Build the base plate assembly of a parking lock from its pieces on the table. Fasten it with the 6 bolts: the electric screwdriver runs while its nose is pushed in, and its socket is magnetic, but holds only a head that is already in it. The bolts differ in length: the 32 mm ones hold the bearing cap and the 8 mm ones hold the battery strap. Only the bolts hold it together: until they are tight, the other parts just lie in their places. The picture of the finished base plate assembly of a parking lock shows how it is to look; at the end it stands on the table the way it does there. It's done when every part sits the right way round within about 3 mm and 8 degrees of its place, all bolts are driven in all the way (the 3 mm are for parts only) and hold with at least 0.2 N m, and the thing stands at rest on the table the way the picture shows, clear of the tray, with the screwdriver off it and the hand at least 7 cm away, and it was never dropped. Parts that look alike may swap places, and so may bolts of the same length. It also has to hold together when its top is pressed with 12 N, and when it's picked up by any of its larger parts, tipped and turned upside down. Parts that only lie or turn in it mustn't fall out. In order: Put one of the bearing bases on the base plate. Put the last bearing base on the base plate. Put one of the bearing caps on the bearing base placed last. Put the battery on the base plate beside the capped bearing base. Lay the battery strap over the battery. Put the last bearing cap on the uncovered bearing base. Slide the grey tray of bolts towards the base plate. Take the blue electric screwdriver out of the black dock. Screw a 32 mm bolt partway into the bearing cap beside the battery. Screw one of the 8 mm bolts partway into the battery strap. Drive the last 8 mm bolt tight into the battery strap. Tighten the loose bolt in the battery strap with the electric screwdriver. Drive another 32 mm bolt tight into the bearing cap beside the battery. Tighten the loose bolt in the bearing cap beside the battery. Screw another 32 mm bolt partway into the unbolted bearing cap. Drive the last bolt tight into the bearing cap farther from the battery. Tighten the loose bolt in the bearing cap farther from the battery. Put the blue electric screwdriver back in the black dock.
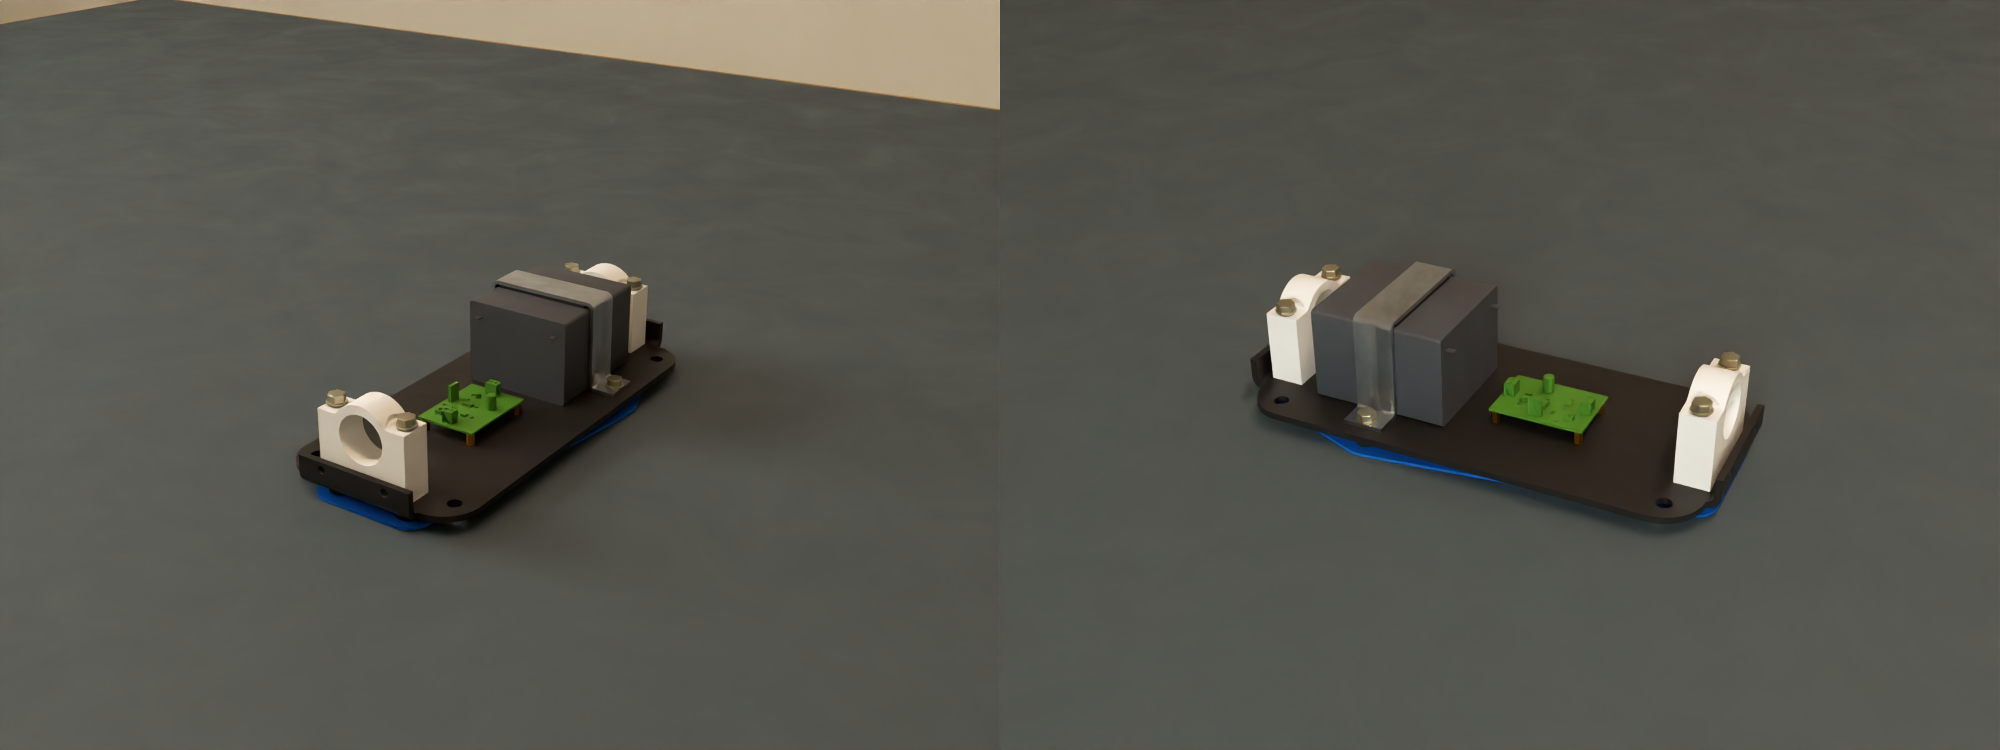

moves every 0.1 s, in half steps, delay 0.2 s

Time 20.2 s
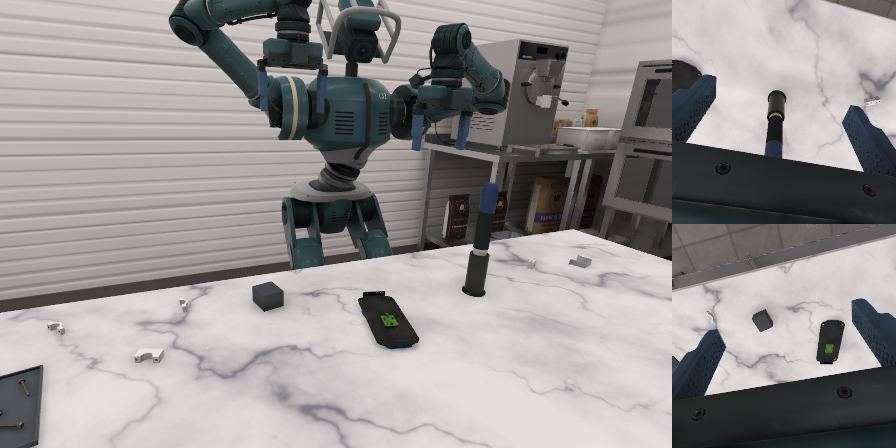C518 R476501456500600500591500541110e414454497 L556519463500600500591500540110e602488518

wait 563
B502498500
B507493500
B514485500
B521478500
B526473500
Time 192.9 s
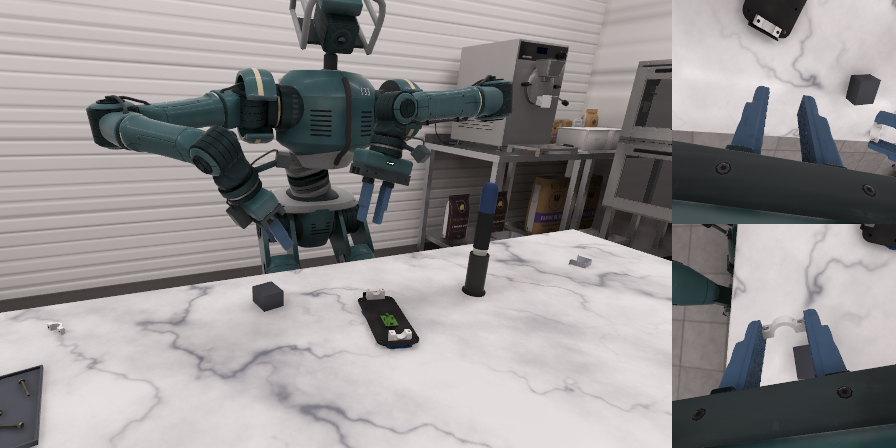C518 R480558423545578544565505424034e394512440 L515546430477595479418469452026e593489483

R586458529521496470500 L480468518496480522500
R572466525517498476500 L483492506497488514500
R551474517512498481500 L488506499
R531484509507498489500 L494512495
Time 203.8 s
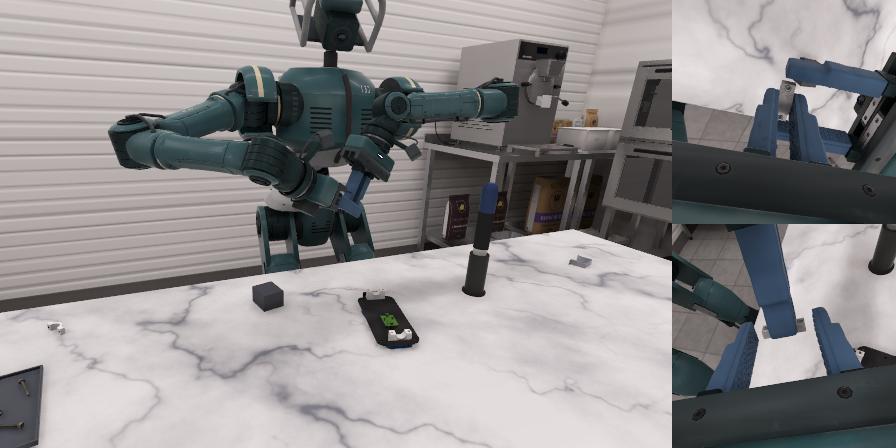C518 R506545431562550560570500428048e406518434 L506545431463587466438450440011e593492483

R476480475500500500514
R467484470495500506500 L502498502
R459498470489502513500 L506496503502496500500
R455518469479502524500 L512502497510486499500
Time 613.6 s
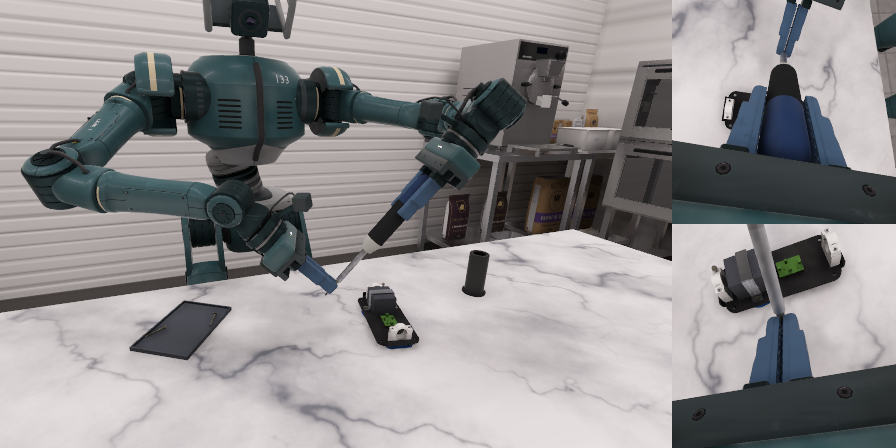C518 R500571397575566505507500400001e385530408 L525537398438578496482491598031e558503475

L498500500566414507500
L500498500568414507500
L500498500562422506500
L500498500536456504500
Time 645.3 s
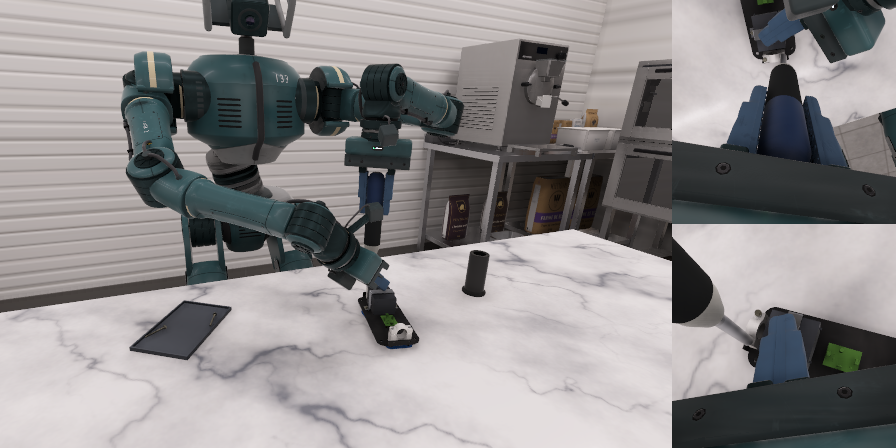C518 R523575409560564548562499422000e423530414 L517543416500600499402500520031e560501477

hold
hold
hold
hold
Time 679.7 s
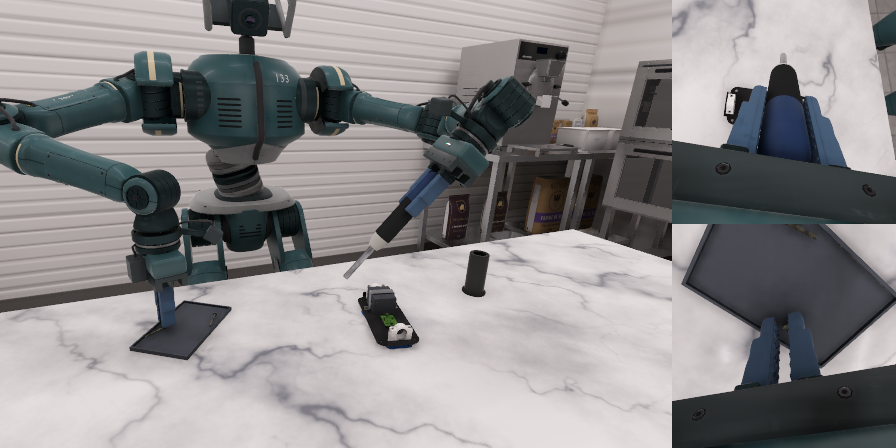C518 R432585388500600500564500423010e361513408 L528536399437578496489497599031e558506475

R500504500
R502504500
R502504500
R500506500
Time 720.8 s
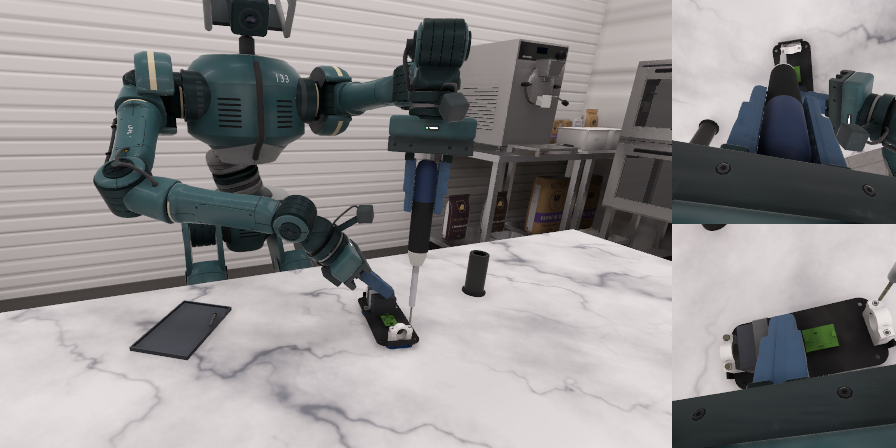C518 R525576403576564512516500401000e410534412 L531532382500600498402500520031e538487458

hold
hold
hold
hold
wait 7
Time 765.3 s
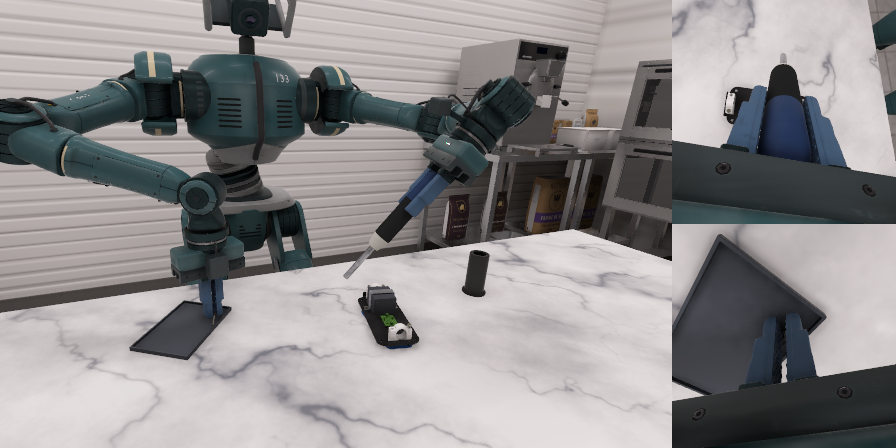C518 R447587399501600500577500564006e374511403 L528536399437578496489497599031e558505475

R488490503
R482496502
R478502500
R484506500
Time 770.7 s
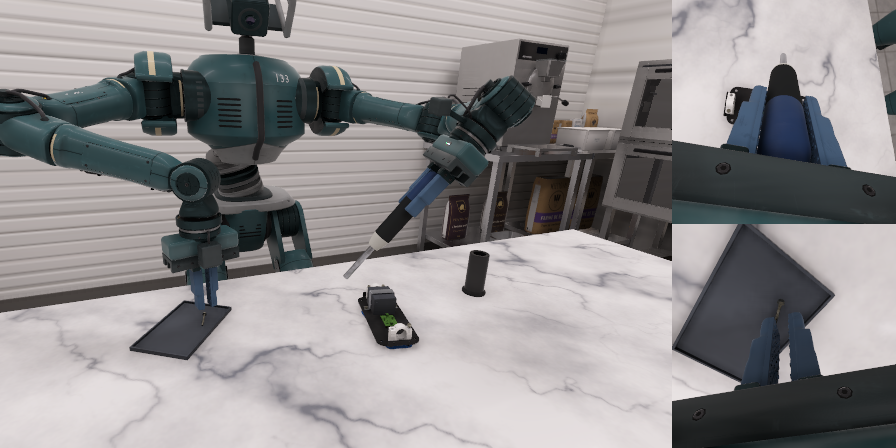C518 R445581396500600500577500564010e372509403 L528536399437578496489497599031e558505475

R498508498500520500500
R496514496500532500500
R494518495500536500500
R494520495500528500500
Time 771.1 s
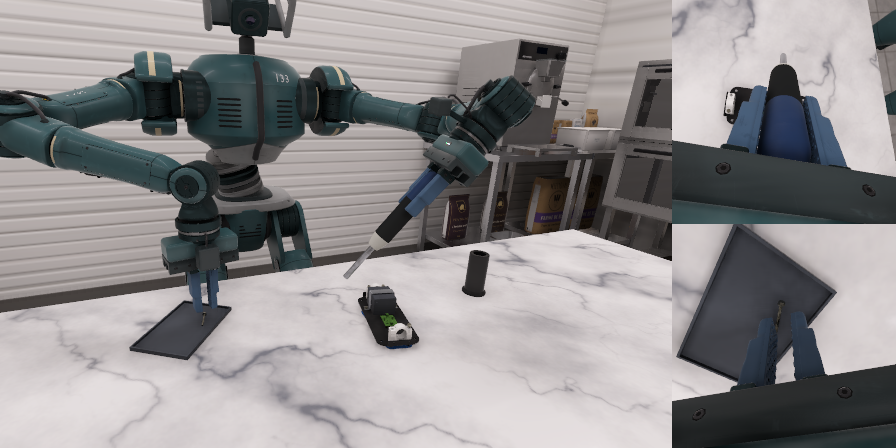C518 R445582395500600500583500556014e372509403 L528536399437578496489497599031e558505475

R498518498500514500500
R500514500
R498510500500500500486
R498506500
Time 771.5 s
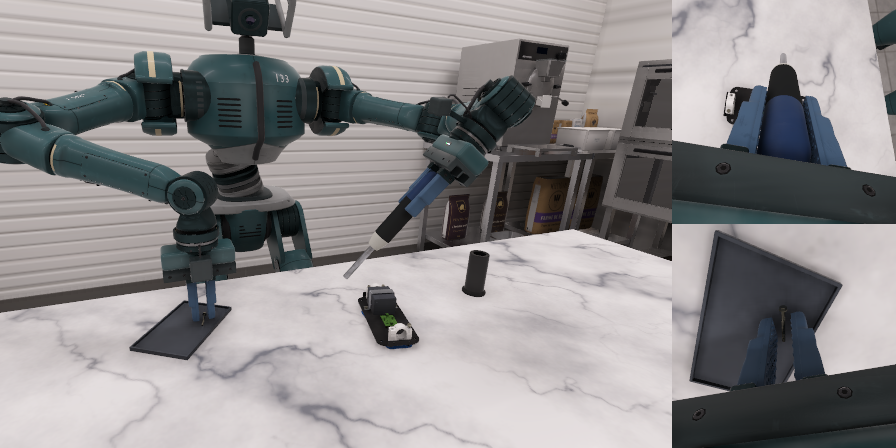C518 R444586395500600500591500541014e372511404 L528536399437578496489497599031e558505475

hold
hold
hold
hold
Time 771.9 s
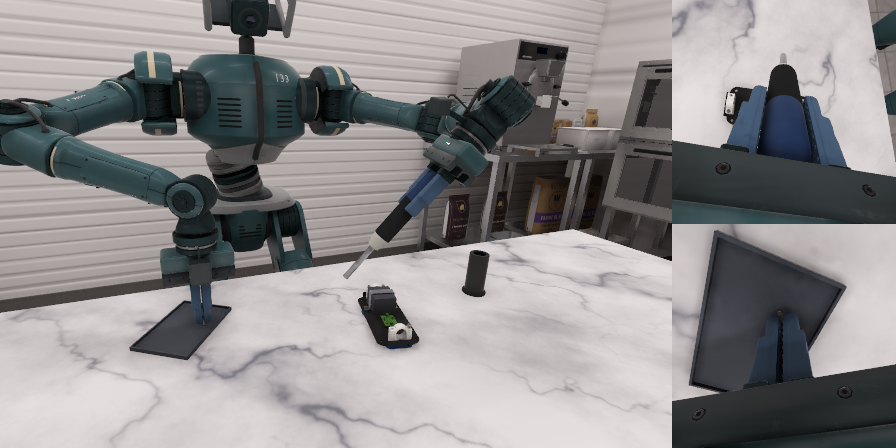C518 R444587394500600500591500541002e372512404 L528536399437578496489497599031e558505475

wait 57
R500498500
R500492500
R502482500500502500500
R506472501500506498500
R514466501501514494500
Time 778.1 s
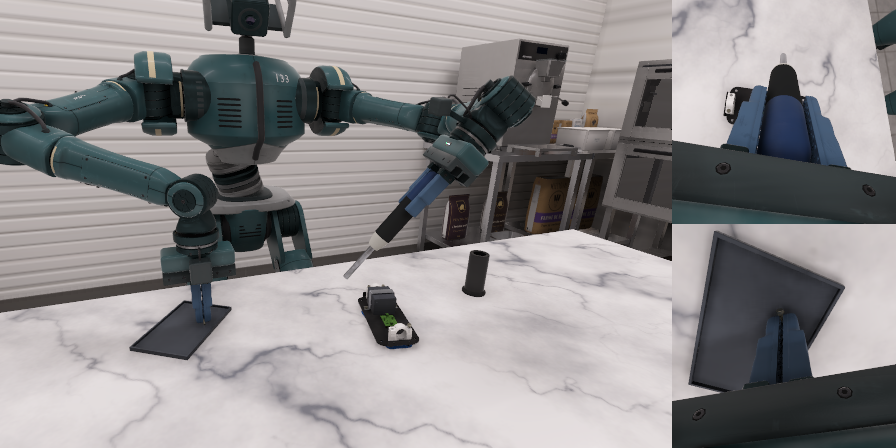C518 R444587395500600500591500541001e372512404 L528536399437578496489497599031e558505475

R526468503503528486500
R538474502506542481500
R548482503508552479500
R554484502511558475500
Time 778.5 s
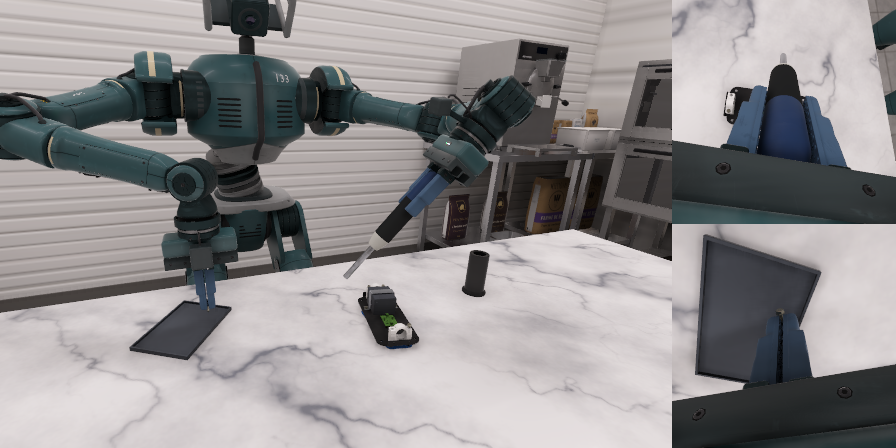C518 R447580395506600501595494530001e371510404 L528536399437578496489497599031e558505475

R556486502515560473500
R556484502517560474500
R556484504521558476500e506510501
R556484504523556476500
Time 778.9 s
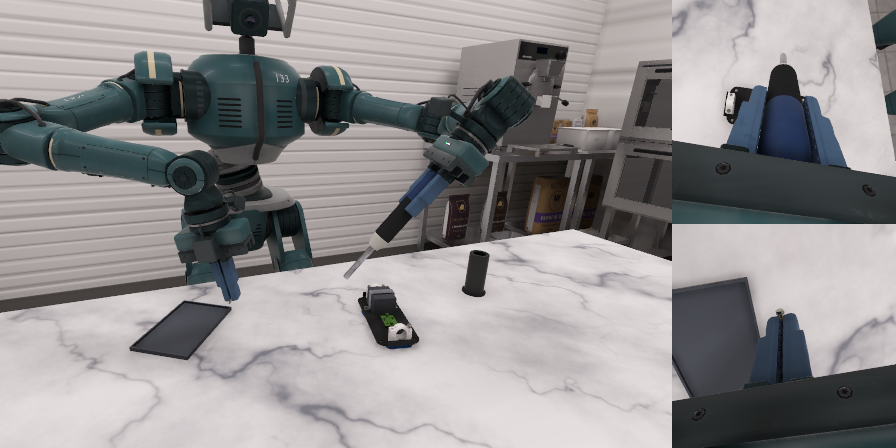C518 R460576395527596503595474480001e372514404 L528536399437578496489497599031e558505475

R556484502525556474500
R554484502529556475500
R554484502533554475500
R554484503535552475500
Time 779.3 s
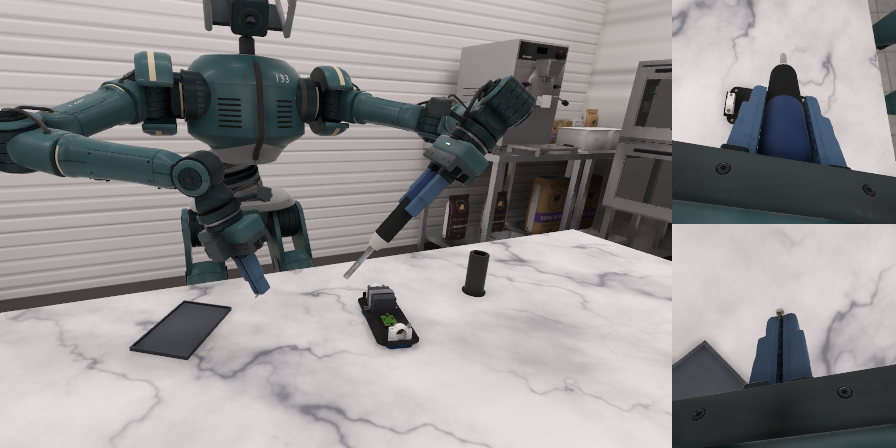C518 R473572396546589504570466437001e374517405 L528536399437578496489497599031e558505475

R554482503537550476500
R554482503538546478500
R552484503538542478500
R550490503534538481500
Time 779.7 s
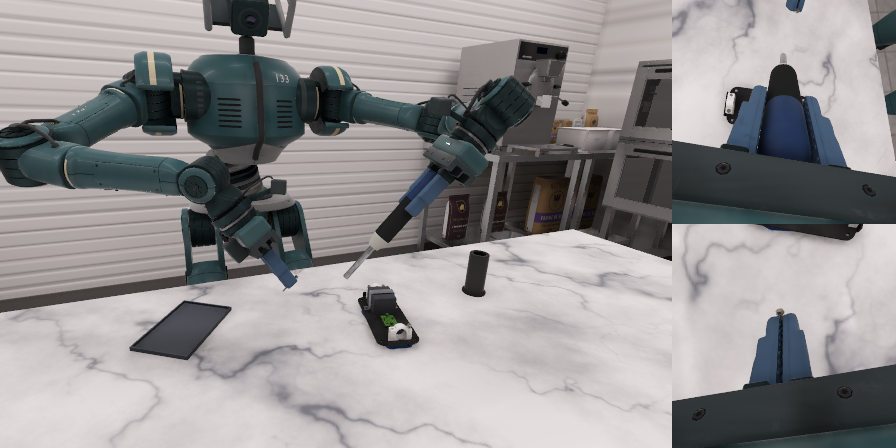C518 R484569396562579505539476411001e376522406 L528536399437578496489497599031e558505475

R542500500526528487500
R536508502515516489500
R528516501
R522518502
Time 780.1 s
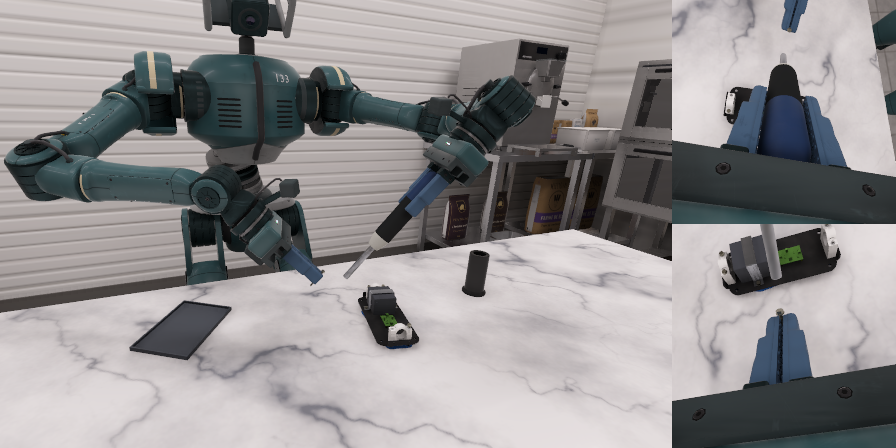C518 R495567397573568505510497401001e380527407 L528536399437578496489497599031e558505475

R516514502500500500500
R508508501
hold
hold
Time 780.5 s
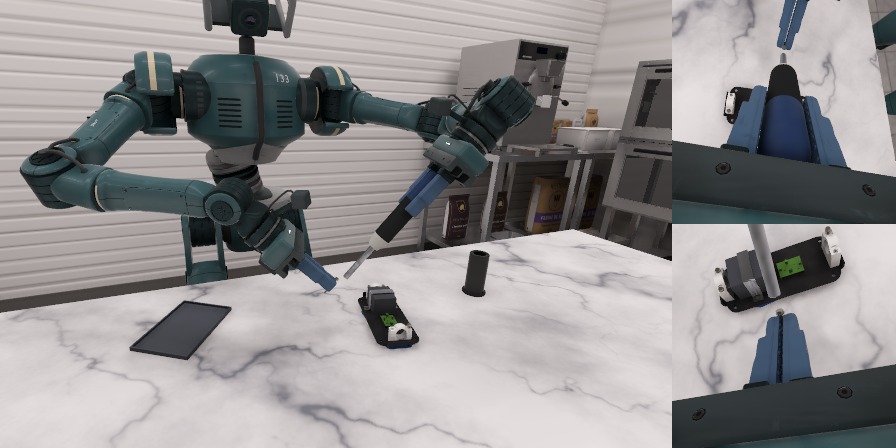C518 R500570397575566505507500400001e385530408 L528536399437578496489497599031e558505475

hold
R500500500
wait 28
L494496497
L488494497
L486498497
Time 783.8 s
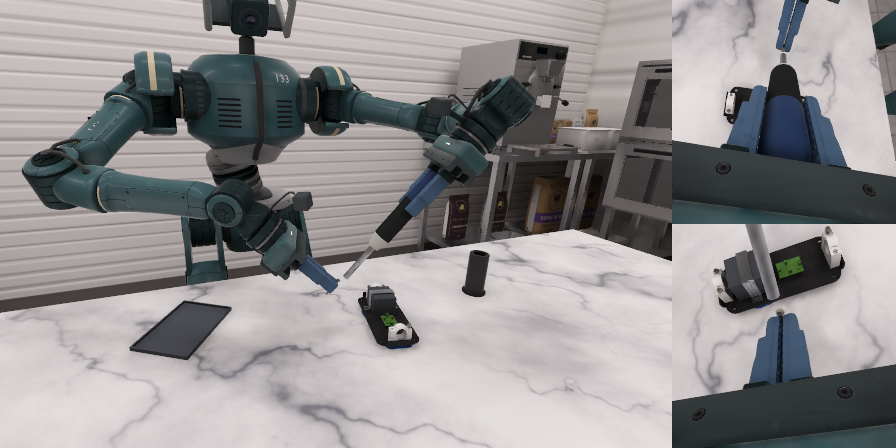C518 R500571397575566505507500400001e385530408 L528536399437578496489497599031e558505475

L492502499
L496504500
L498504500
L496502500
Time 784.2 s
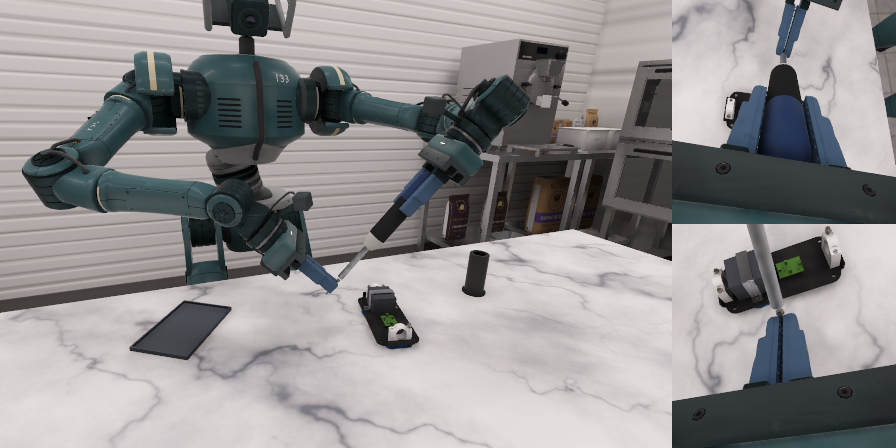C518 R500571397575566505507500400001e385530408 L526536399437578496489497599031e557505475

hold
hold
hold
hold
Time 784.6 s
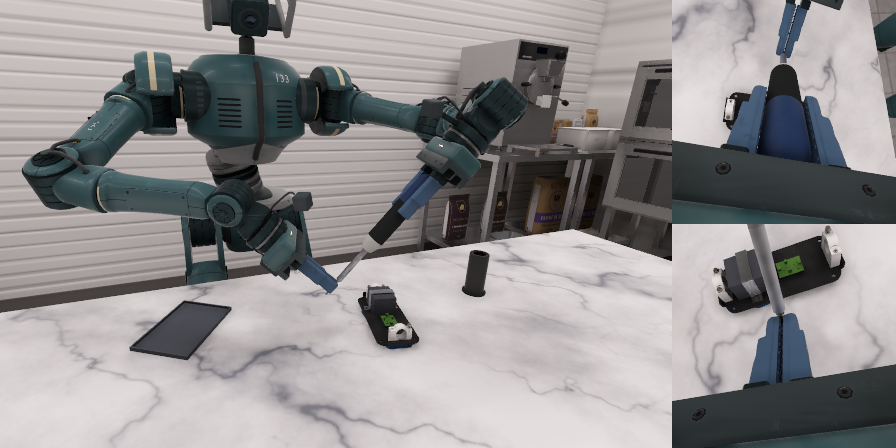C518 R500571397575566505507500400001e385530408 L526537398437578496489497599031e557506475

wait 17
L498500502
L498500502516480504500
L498500500544446504500
L498500500562422506500
L498500500566416507500
L498500500566416507500
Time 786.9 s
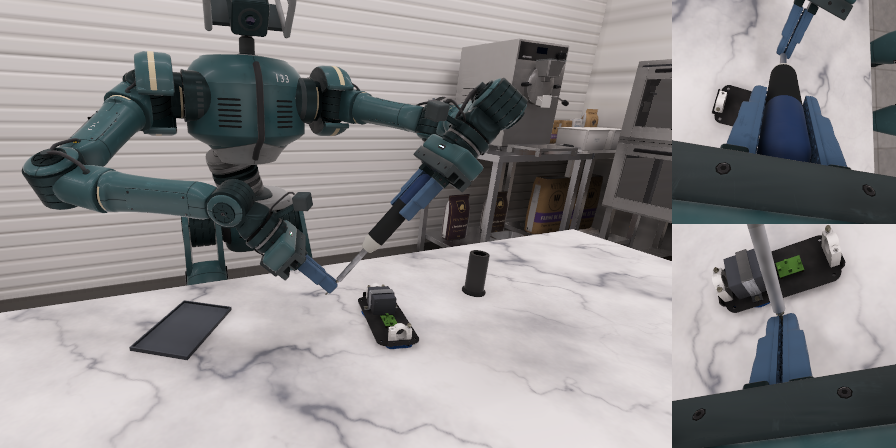C518 R500571397575566505507500400001e385530408 L525537398438578495463476590031e558505476

L498500500568414507500
L498500502552434505500
R500498500 L498498502524470502500
hold
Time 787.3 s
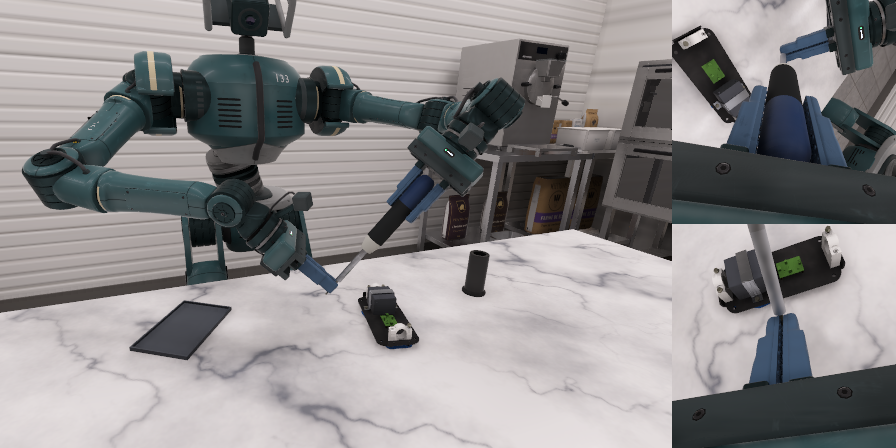C518 R500571397575566505507500400000e385530408 L525537398438579494426445537030e558503476

L500498500502500502500
hold
hold
hold
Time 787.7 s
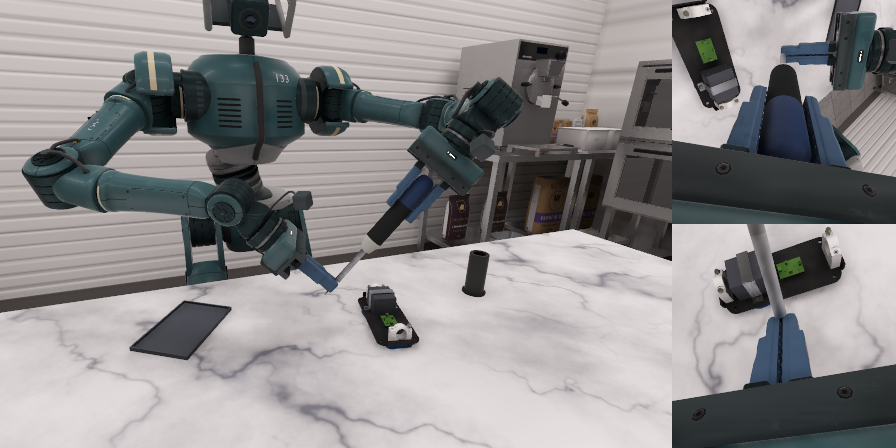C518 R500570397575566505507500400001e385530408 L525537398439579494422441521031e559503476

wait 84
L500498502
R500502500500500500514 L500500502
R500502500500500500510
hold
L498498500
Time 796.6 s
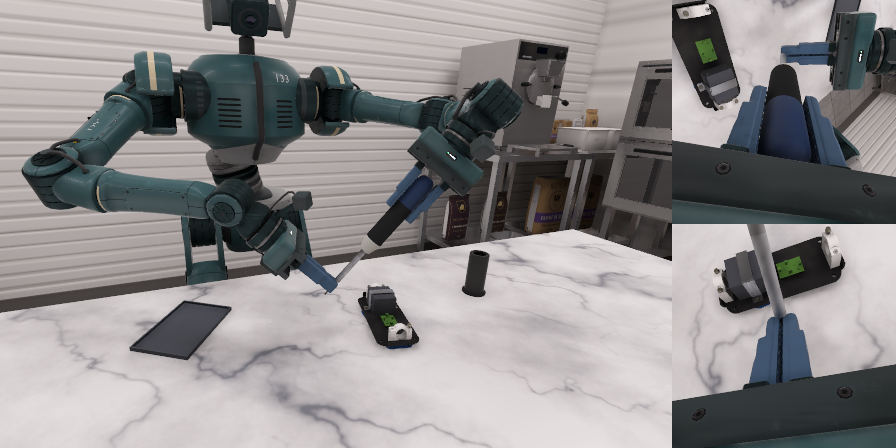C518 R500571397575566505507500400008e385530408 L525538398438579494422441521031e559503476

L500496500
R496494500 L502494500
R492490501 L506490499500500498500
R493484505 L509482495501500492500
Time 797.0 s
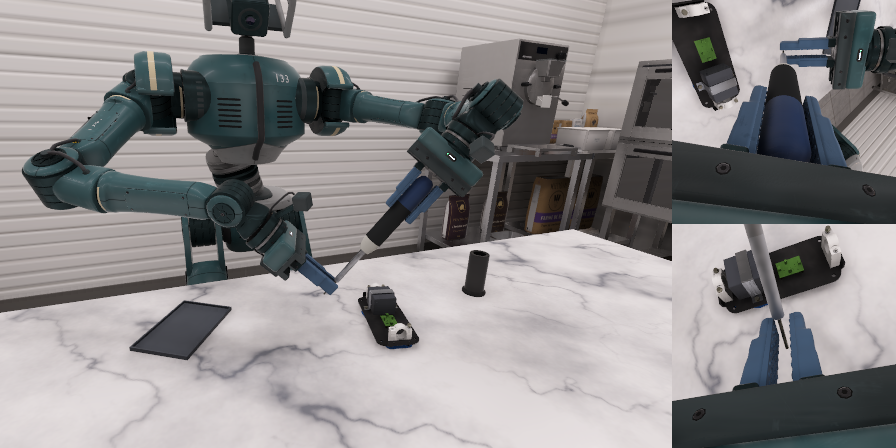C518 R500571397575566505507500400011e385530408 L525538398438578494422440521031e559503476

R503478510500498500500 L507474487500500484500
R530478519500496498500 L501468470501500468500
R559484530500494498500 L495468455503500452500
R577496536500492498500 L489474447504500442500
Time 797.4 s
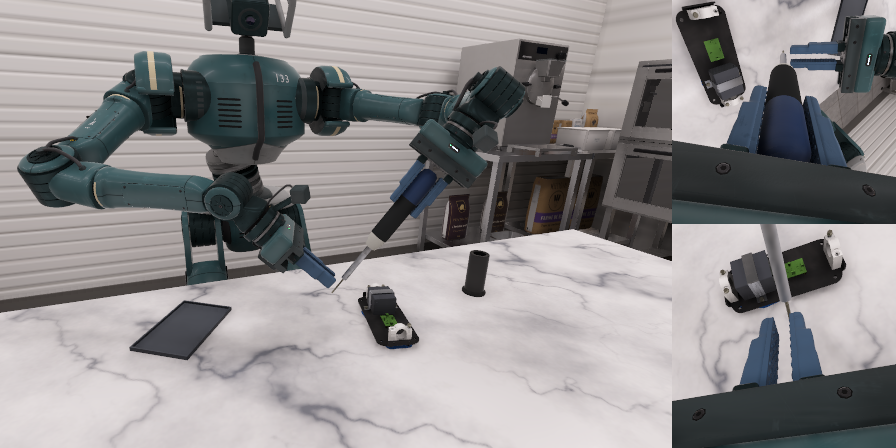C518 R499567398575566506508500400011e384529407 L526534397444583495419446521031e557500474

R581510536500492498488e578504506 L488484444504500440500
R569522531500494498500 L491496453503500450500
R552528523500496498500 L493508467502498464500
R533534515 L498514482500498480500
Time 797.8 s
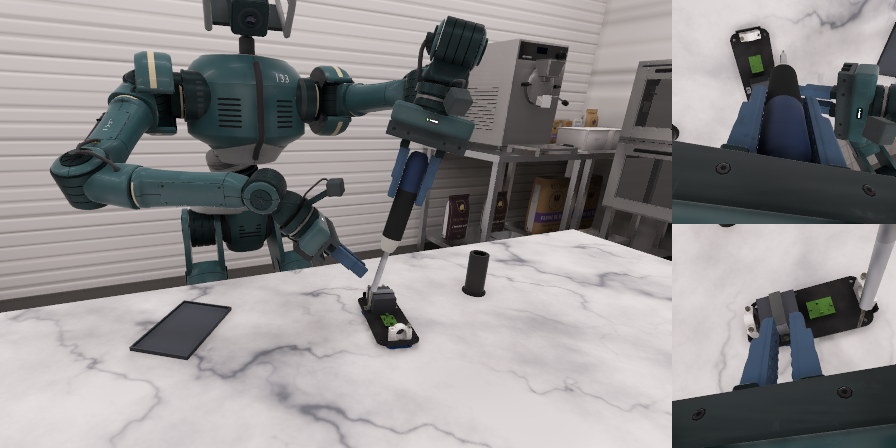C518 R517567406576565511514500401004e402530408 L524529385487599497403487520031e539486459

R519532506 L499512494501500492500
R510522501 L500506498
R506514501
hold
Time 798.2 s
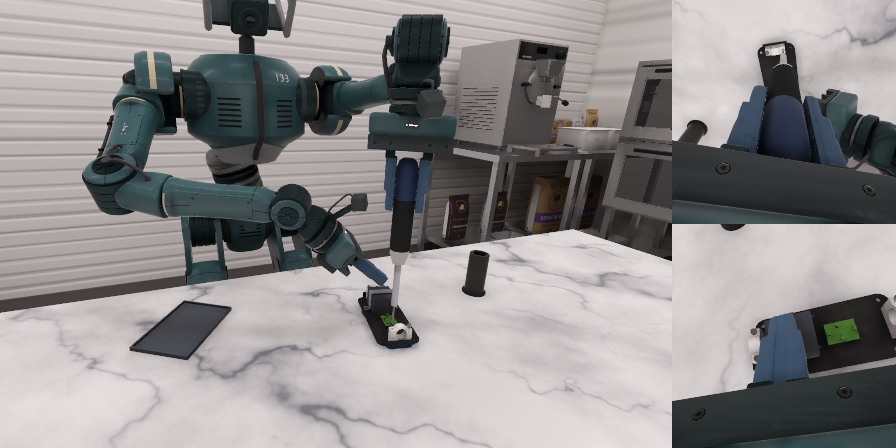C518 R524574409576564512516500401000e408533411 L524532381500600498402500519031e535486456

hold
L500498502
hold
hold
